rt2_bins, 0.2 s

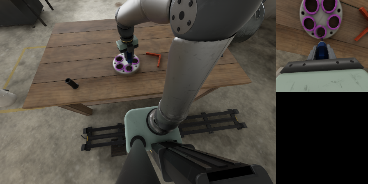R 439 139 178, 0 0 -100, 34 -94 1, 33. Base. Camera -9 142 631, 40 -5 -91, -13 -99 0

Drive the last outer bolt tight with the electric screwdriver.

0 130 128 131 128 128 128 201 128 128 128
